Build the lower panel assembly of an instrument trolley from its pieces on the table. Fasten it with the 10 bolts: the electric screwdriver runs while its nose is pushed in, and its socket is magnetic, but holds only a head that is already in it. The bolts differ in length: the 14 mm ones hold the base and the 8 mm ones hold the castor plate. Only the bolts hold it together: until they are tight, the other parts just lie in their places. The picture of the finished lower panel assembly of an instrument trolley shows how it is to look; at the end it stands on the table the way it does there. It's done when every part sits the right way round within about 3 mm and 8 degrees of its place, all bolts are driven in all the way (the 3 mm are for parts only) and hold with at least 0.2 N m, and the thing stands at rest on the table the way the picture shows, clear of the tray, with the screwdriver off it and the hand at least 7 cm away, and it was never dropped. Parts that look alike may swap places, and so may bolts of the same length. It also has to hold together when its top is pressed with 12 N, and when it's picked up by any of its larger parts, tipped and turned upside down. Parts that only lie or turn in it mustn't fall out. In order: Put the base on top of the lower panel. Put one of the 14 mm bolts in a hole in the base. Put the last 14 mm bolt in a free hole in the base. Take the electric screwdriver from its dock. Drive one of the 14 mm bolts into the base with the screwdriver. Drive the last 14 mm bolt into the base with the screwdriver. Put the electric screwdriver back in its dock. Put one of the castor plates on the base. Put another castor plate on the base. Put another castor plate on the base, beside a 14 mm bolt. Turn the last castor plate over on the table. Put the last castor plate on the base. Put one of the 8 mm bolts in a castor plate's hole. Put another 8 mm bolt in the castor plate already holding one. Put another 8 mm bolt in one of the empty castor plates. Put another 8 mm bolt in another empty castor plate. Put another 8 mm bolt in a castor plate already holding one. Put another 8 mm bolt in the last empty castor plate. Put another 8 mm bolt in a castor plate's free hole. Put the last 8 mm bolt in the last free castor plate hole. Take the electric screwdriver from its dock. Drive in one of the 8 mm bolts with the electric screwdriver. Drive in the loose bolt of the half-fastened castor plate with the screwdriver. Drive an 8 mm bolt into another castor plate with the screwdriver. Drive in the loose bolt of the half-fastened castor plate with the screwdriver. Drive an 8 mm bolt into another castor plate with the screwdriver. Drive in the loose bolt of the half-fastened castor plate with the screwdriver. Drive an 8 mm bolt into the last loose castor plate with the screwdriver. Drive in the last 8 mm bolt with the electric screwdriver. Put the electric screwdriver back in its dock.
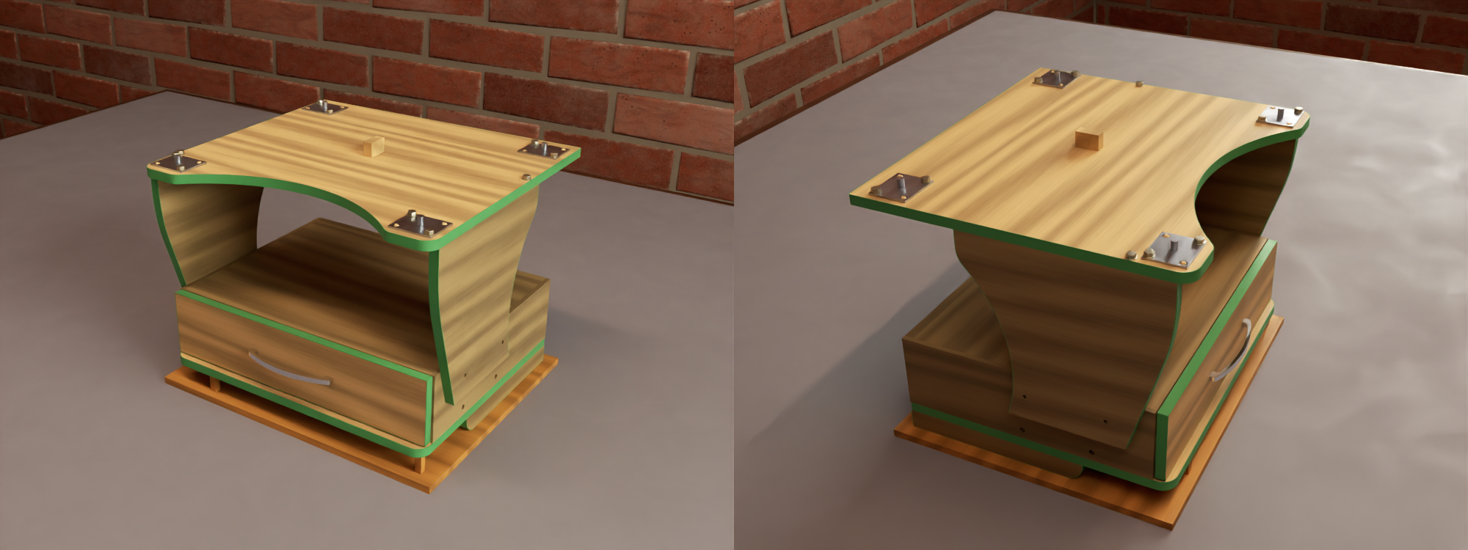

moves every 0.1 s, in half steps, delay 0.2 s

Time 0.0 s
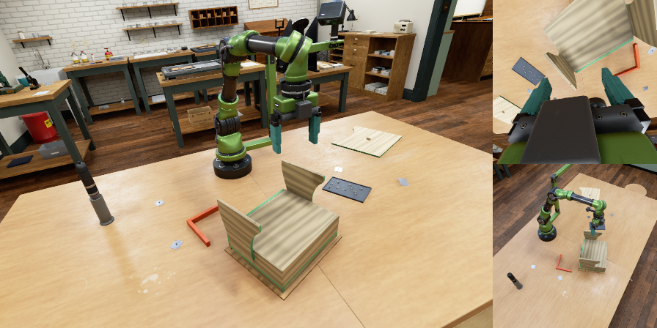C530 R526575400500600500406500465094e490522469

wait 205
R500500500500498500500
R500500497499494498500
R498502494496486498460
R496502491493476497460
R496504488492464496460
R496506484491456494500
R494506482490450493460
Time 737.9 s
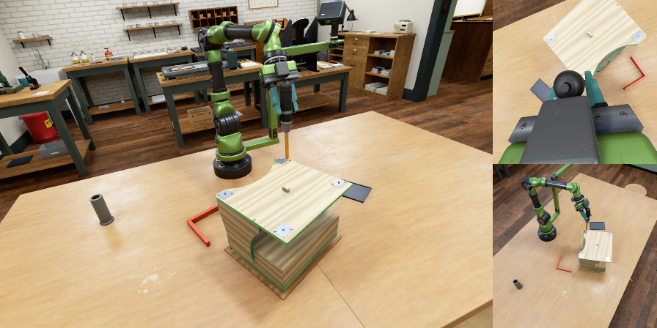C530 R524560421514584448402502478036e468517512

hold
hold
hold
hold
hold
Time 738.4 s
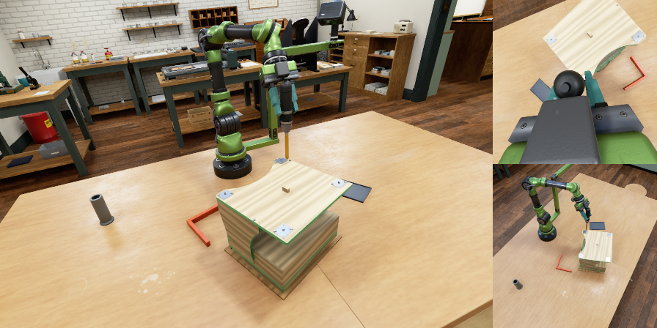C530 R524560421514584447402502478036e468517512

hold
hold
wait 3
R499508498
R499502498
R500496500
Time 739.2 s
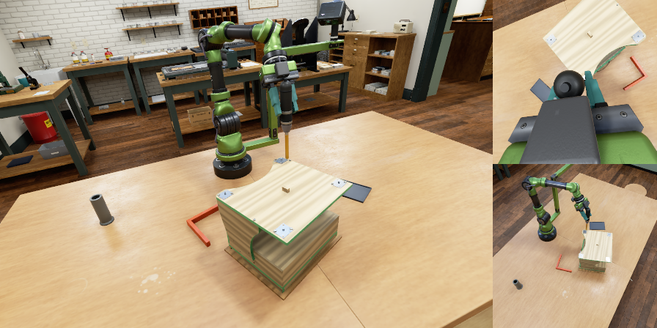C530 R524560421514584448403502478036e468517512

R501488502
R507484507501500504500
R513478511
R514482512501500502500
R511490509
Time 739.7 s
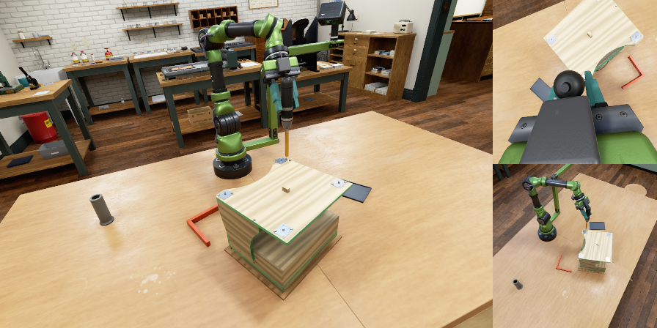C530 R525557422512585448402500478036e468516511

R507496503
R502500499
hold
hold
hold
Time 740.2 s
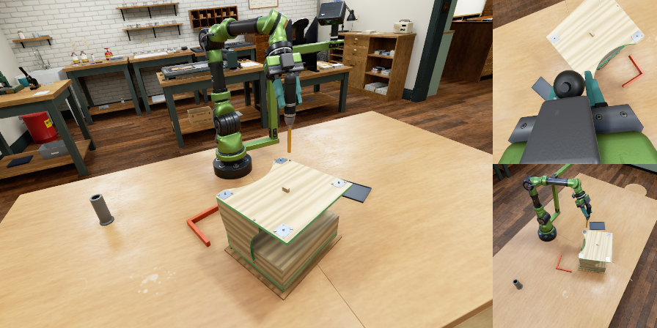C530 R527556423512585449402500478036e469516510

hold
hold
hold
hold
hold
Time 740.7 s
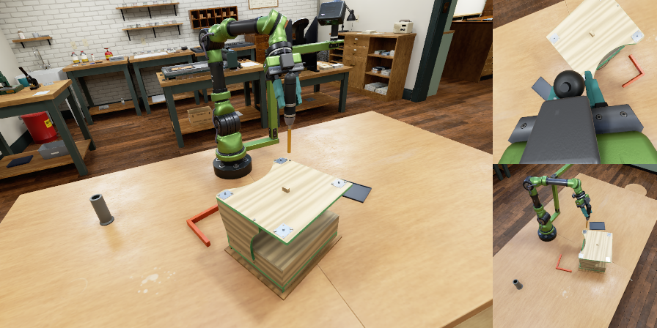C530 R527556423512585449402500478036e469516510

hold
hold
hold
hold
hold
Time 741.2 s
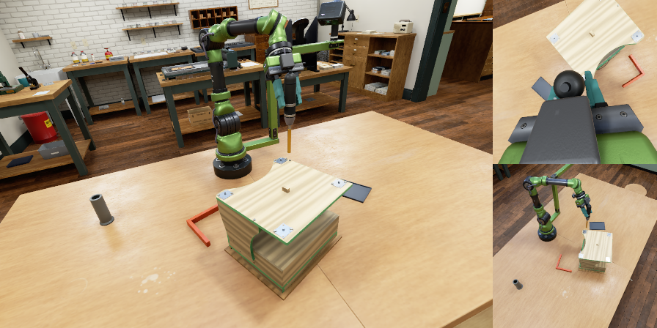C530 R527556423512585449402500478036e469516510

hold
hold
hold
hold
hold
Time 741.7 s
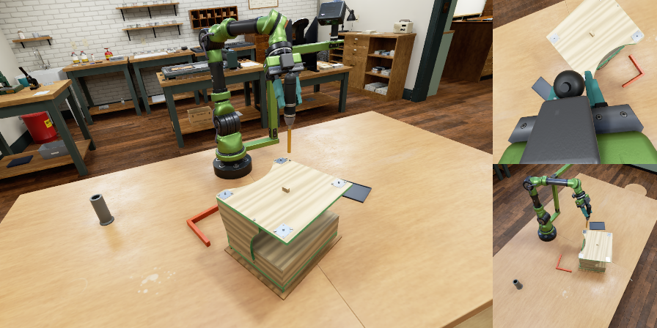C530 R527556423512585449402500478036e469516510

hold
R499500498
R495502496
R492502496499500498500
R491502494
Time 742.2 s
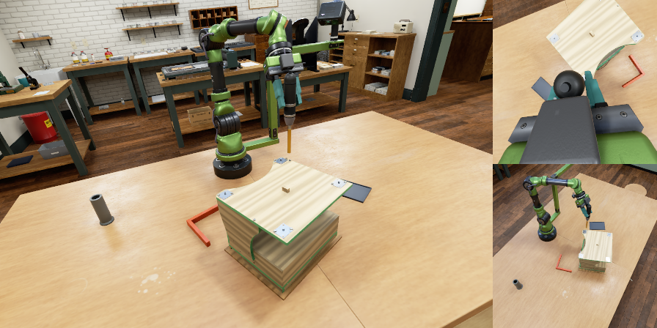C530 R526556422512585449402500478036e469516510

R491502494
R492502496
R492502496499500498500
R495504496
R497506500
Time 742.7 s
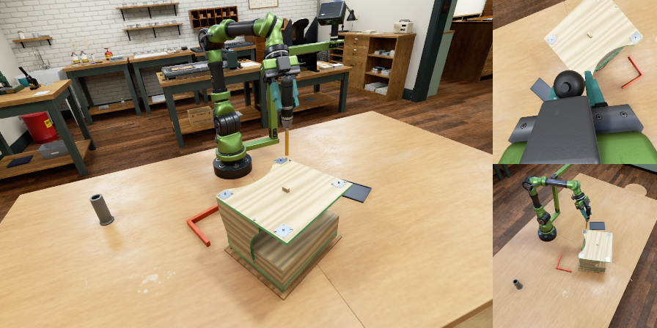C530 R524557421513584448402501478036e468517511

R498506501
R498504501
R500502500
R500500497
R502500496
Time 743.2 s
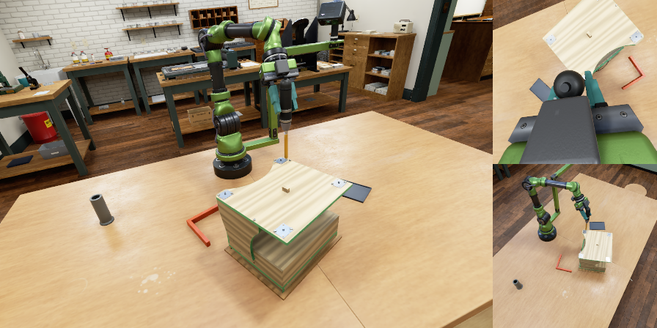C530 R524559421513584448402501478036e468517512

hold
R502500499
R503500500
R501500502
R501500504
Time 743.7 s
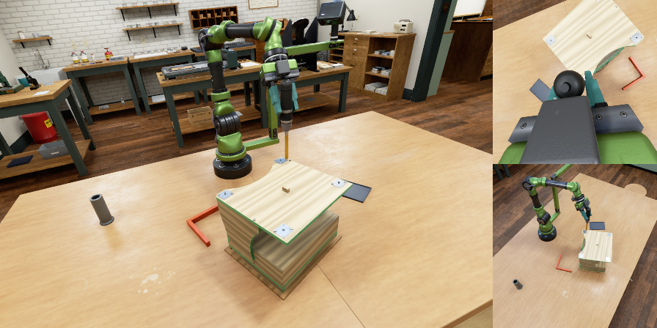C530 R524559420513584448402501478036e468516511

R500498503
R500498503
R498496501
R496498501
hold
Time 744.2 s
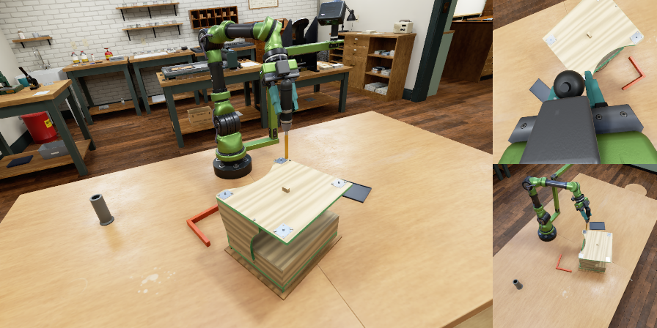C530 R524559421513584448402501478036e468517511

R498498497
hold
R502498499
R503498500
R503498500
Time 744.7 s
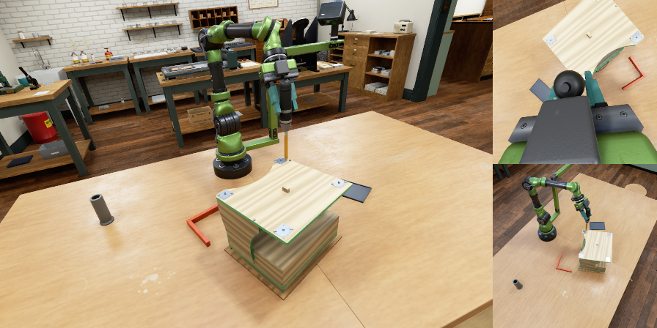C530 R524559420513584448402502478036e468517511

R501500502
hold
R500498503
R498498501
R500500500
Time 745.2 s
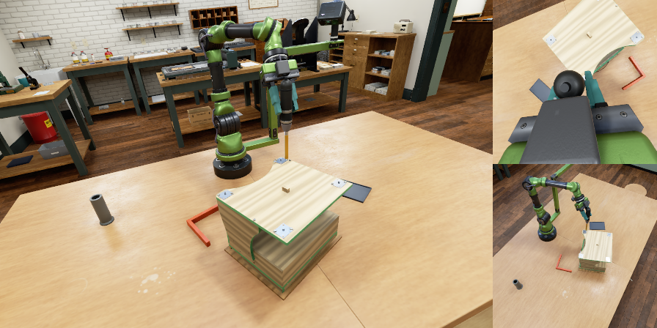C530 R524559420513584448402501478036e468517511

R500502500
R500504500
R500504500
R500506500
hold
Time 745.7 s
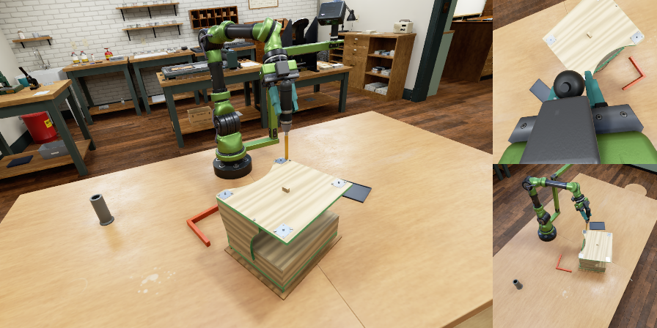C530 R524560420513584448402501478036e468517511

R500506500
R500508500
hold
hold
hold
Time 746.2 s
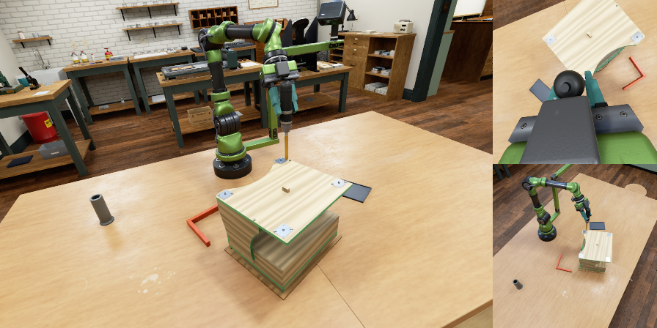C530 R524560420513584447402501478036e468517511

hold
hold
hold
hold
hold
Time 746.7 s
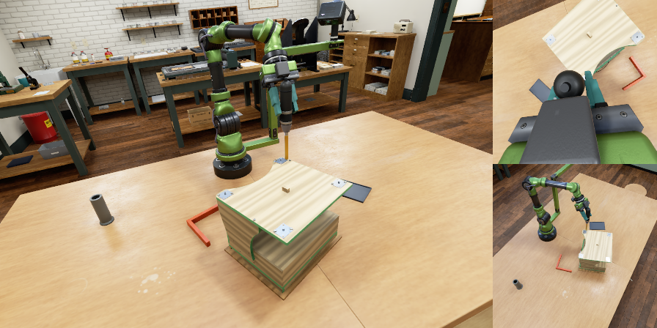C530 R524560420513584447402501478036e468517511

R499508498
R499510498
hold
R500510500
hold
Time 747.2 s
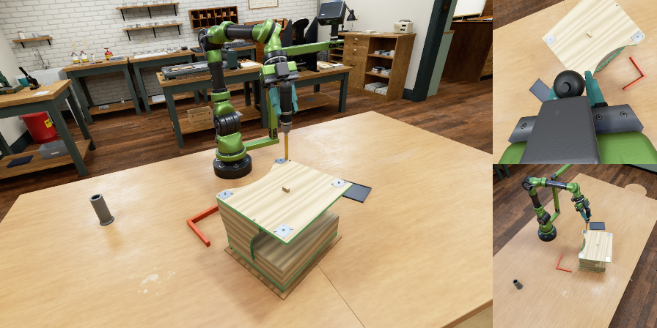C530 R524560420513584448403502478036e468517511

R500510500
hold
R500512500
hold
hold
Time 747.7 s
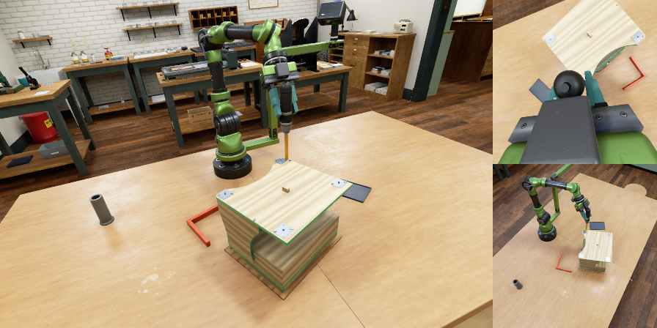C530 R524561420513584447403501478036e468517511

R499512498
hold
hold
hold
R500512500
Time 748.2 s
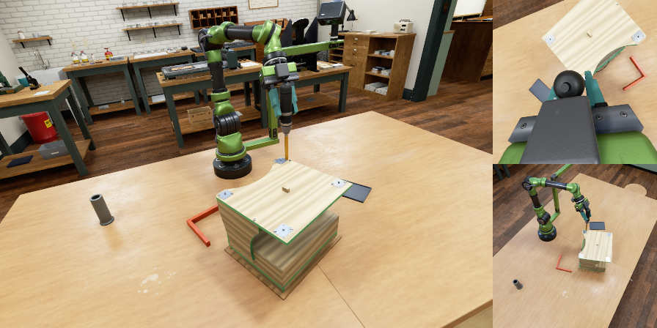C530 R524561420513584448403502478036e468517512

hold
hold
R499512498
hold
hold
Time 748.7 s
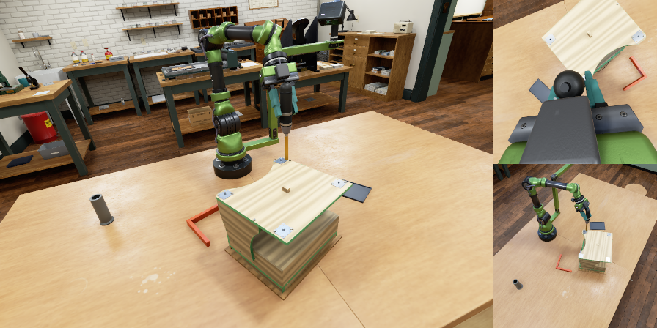C530 R524561420513584447403501478036e468517512

R500512500
hold
hold
R499512498
hold
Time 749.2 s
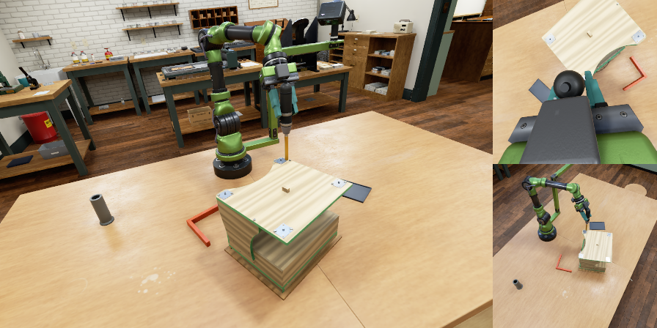C530 R524561420513584447403501478036e468517512

hold
hold
hold
hold
hold
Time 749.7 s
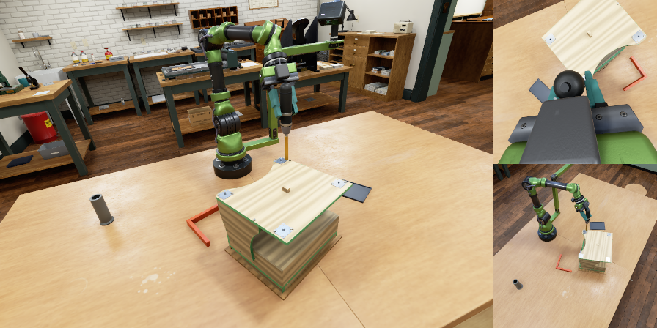C530 R524561420513584447403502478036e468517512

hold
hold
hold
hold
Re510500503
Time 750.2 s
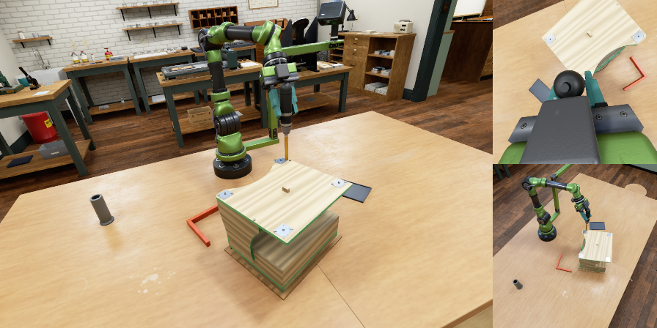C530 R524561420513584447403502478036e468517512

hold
hold
hold
hold
hold
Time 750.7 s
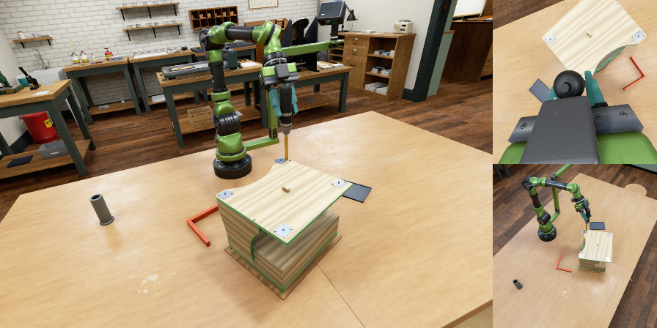C530 R524561420513584447403502478036e469517512

hold
hold
hold
hold
hold
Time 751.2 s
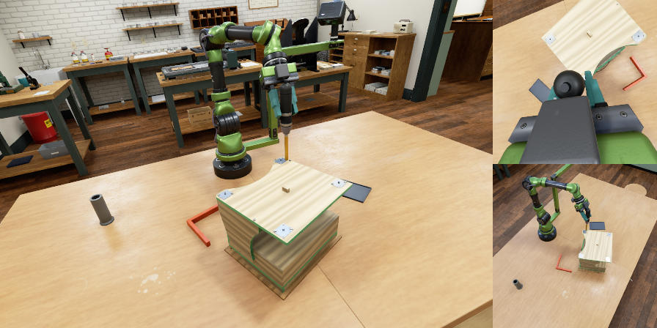C530 R524561420513584447403502478036e469517512

hold
hold
hold
hold
hold
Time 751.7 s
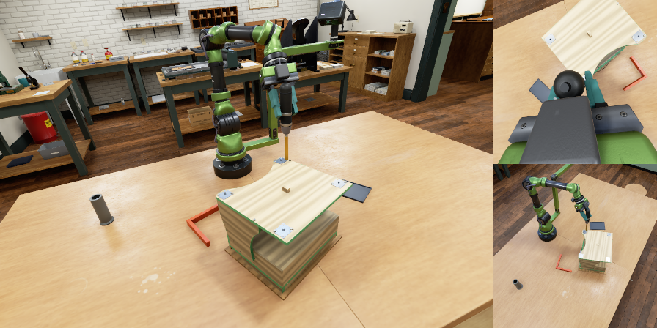C530 R524561420513584447403502478036e469517512

hold
hold
hold
hold
R500508500
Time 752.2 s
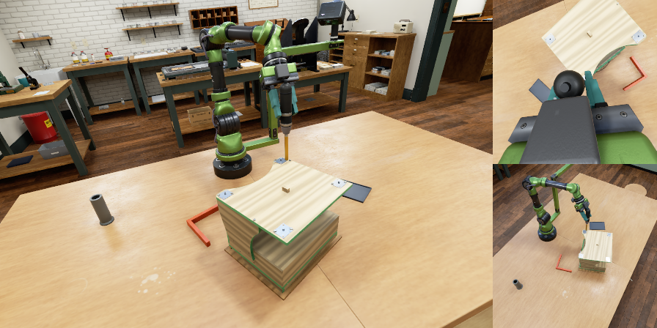C530 R524561420513584447403502478036e469517512

R500502500
R499496498
R497490500
R494482502
R489474505
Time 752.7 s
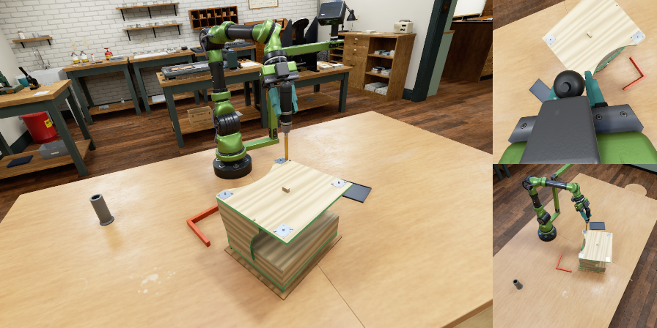C530 R524560420514584448403502478036e469517512

R482478506502500503500
R479486505
R481492504
R488496504
R494498502498500501500
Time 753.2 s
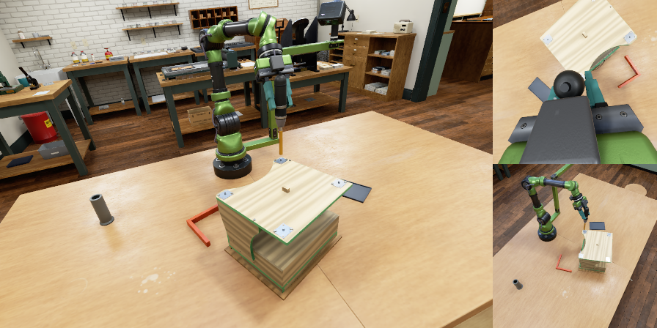C530 R519556422512585449402501478036e468517514

hold
hold
hold
hold
hold
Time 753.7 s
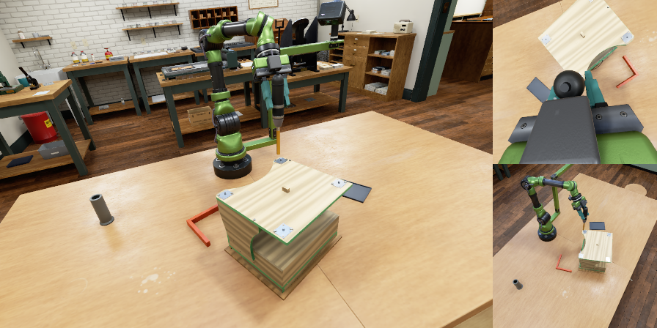C530 R518556422512585448402500478036e467517515

hold
hold
hold
hold
hold
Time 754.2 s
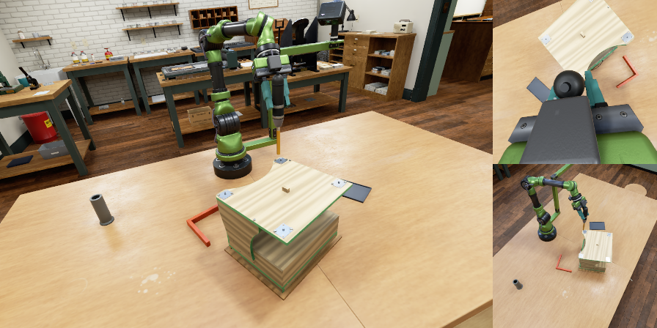C530 R519556422512585448402500478036e467517515

hold
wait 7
R497498500
R496500498
R495502496
R494502495
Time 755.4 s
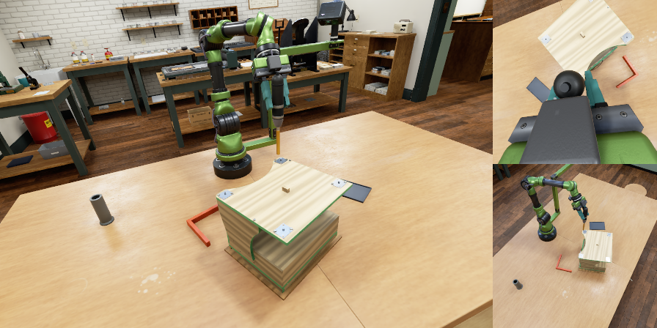C530 R518556422512585448402500478036e467517515

R491500494499500498500
R491500494
R491502494
R493504493
R494506495499500498500
